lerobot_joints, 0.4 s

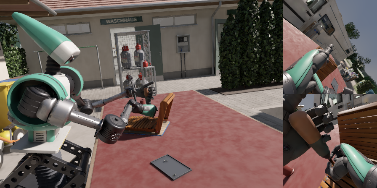R joints 68 -2 -80 78 5 -48 126, 552 276 72, 16 80 -57, 98 -19 0, 4, tips 18 33 106, 18 61 108, 7 43 75, -10 40 66, -22 39 59. L joints 17 42 5 102 123 -52 20, 533 214 221, -5 -100 5, -100 5 -2, 0, tips 65 -95 80, 22 -63 94, 5 -64 99, -12 -60 94, -30 -54 80. Torso joints 182. Base. Camera 361 -936 481, 11 97 -22, 99 -14 -9
{"right_j1.pos": 67.8, "right_j2.pos": -2.0, "right_j3.pos": -79.9, "right_j4.pos": 77.5, "right_j5.pos": 5.3, "right_j6.pos": -48.0, "right_j7.pos": 125.6, "right_grip.pos": 5, "right_thumb_x.pos": 17.7, "right_thumb_y.pos": 32.7, "right_thumb_z.pos": 106.3, "right_index_x.pos": 18.4, "right_index_y.pos": 60.9, "right_index_z.pos": 107.8, "right_middle_x.pos": 6.6, "right_middle_y.pos": 43.4, "right_middle_z.pos": 74.6, "right_ring_x.pos": -10.0, "right_ring_y.pos": 40.2, "right_ring_z.pos": 65.8, "right_little_x.pos": -21.6, "right_little_y.pos": 39.0, "right_little_z.pos": 59.3, "left_j1.pos": 16.9, "left_j2.pos": 41.6, "left_j3.pos": 4.8, "left_j4.pos": 101.7, "left_j5.pos": 123.3, "left_j6.pos": -52.1, "left_j7.pos": 20.0, "left_grip.pos": 0, "left_thumb_x.pos": 64.7, "left_thumb_y.pos": -95.4, "left_thumb_z.pos": 79.6, "left_index_x.pos": 22.1, "left_index_y.pos": -62.9, "left_index_z.pos": 93.5, "left_middle_x.pos": 5.2, "left_middle_y.pos": -64.4, "left_middle_z.pos": 98.6, "left_ring_x.pos": -12.0, "left_ring_y.pos": -59.6, "left_ring_z.pos": 93.8, "left_little_x.pos": -30.4, "left_little_y.pos": -53.7, "left_little_z.pos": 80.3, "t1.pos": 182.0, "forward.pos": 0.0, "left.pos": 0.0, "turn_left.pos": 0.0}

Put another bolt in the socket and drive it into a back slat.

{"right_j1.pos": 67.8, "right_j2.pos": -2.0, "right_j3.pos": -79.9, "right_j4.pos": 77.7, "right_j5.pos": 5.2, "right_j6.pos": -48.2, "right_j7.pos": 125.7, "right_grip.pos": 5, "right_thumb_x.pos": 17.8, "right_thumb_y.pos": 32.4, "right_thumb_z.pos": 106.7, "right_index_x.pos": 18.4, "right_index_y.pos": 60.3, "right_index_z.pos": 107.8, "right_middle_x.pos": 6.6, "right_middle_y.pos": 43.4, "right_middle_z.pos": 74.7, "right_ring_x.pos": -9.9, "right_ring_y.pos": 40.1, "right_ring_z.pos": 65.8, "right_little_x.pos": -21.5, "right_little_y.pos": 39.0, "right_little_z.pos": 59.4, "left_j1.pos": 15.8, "left_j2.pos": 41.8, "left_j3.pos": 5.3, "left_j4.pos": 102.7, "left_j5.pos": 123.2, "left_j6.pos": -51.3, "left_j7.pos": 20.8, "left_grip.pos": 0, "left_thumb_x.pos": 63.9, "left_thumb_y.pos": -96.4, "left_thumb_z.pos": 79.6, "left_index_x.pos": 22.2, "left_index_y.pos": -63.2, "left_index_z.pos": 94.1, "left_middle_x.pos": 5.1, "left_middle_y.pos": -64.6, "left_middle_z.pos": 99.2, "left_ring_x.pos": -12.0, "left_ring_y.pos": -59.7, "left_ring_z.pos": 93.9, "left_little_x.pos": -30.2, "left_little_y.pos": -52.4, "left_little_z.pos": 78.5, "t1.pos": 181.9, "forward.pos": 0.0, "left.pos": 0.0, "turn_left.pos": 0.0}
